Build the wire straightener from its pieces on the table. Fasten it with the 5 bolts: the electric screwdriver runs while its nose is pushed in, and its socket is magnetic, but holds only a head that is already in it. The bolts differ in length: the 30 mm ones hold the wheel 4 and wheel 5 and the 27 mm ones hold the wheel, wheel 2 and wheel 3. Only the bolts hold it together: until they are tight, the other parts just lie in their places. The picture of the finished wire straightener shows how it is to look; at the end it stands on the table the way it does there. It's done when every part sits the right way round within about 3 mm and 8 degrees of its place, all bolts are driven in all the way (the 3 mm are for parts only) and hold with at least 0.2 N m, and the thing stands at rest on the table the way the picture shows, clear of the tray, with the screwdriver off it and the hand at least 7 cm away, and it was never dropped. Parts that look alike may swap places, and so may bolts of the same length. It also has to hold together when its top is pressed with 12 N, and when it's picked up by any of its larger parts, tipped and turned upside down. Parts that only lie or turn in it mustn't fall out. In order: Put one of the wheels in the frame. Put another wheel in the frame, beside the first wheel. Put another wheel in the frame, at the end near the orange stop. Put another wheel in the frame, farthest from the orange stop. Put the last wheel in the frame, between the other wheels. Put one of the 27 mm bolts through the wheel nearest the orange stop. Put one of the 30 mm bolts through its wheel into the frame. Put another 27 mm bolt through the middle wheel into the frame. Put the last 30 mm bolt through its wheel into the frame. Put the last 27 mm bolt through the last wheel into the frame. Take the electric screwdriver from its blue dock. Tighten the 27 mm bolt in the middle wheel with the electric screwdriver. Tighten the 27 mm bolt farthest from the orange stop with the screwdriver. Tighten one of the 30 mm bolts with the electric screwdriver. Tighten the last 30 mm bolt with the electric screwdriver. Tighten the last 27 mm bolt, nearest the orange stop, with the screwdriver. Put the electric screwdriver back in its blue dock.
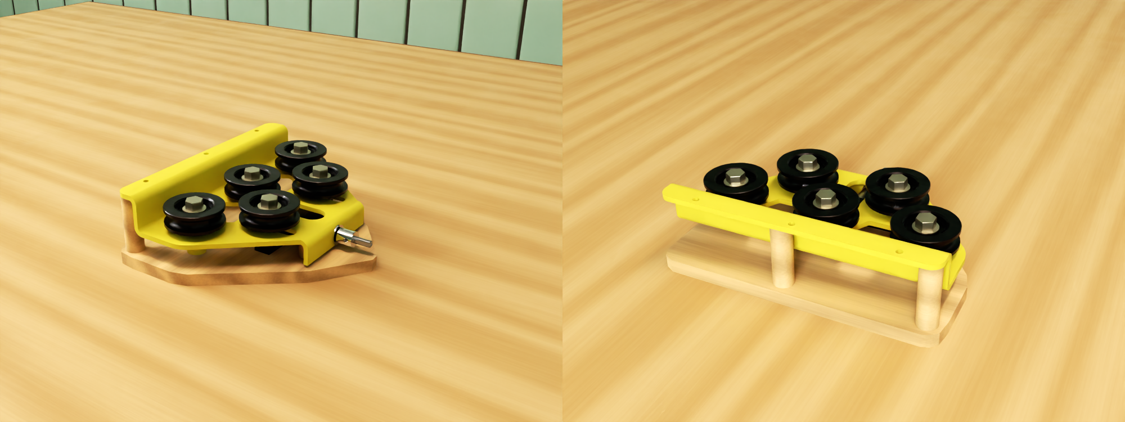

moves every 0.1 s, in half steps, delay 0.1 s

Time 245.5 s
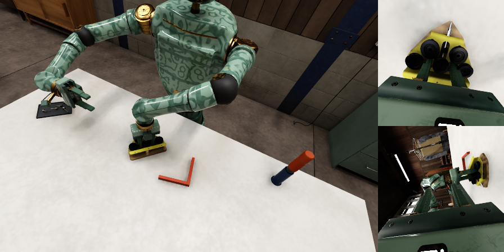C549 R422625376589501455500600503050e387606469 L474671367500600502592499539043e537578360

L513442494
L536430483
L562436469
L581456459
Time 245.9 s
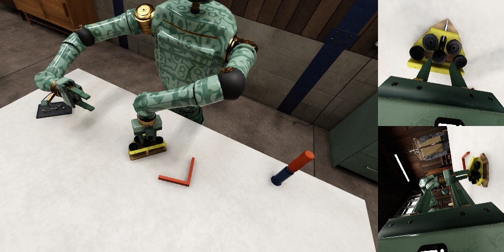C549 R421625376589501455500600502050e387606469 L479659364499600502592500539043e546568358

L591472454
L594474451
L594472451
L594474451
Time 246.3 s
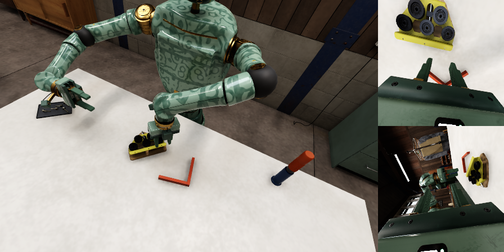C549 R422625376589501455500600503050e387606469 L498652354499600502592500539043e566563355

L596474451
L596472451e593494512
L598468452
L596470451e591512520
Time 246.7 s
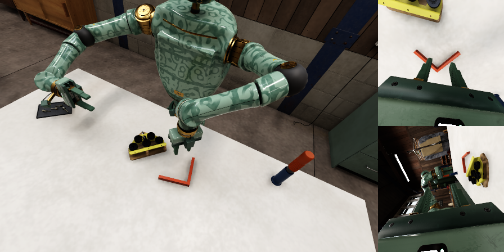C549 R422625376589501455500600503050e387607469 L518646343499600502592500539043e586561358

L595472453
L597474450e578520526
Re503496499 L589474453
L568482465e542510519
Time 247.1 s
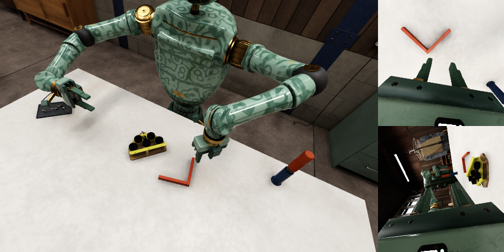C549 R422625376589501455500600503050e386607470 L538640333499600502592500539043e603565363

Re503496499 L544486478
L521498488e511508504
hold
L503504503
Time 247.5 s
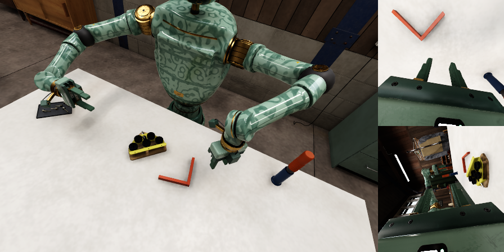C549 R422625376589501455500600502050e386607470 L546638329499600502592500539043e606566365

hold
hold
hold
B500493500
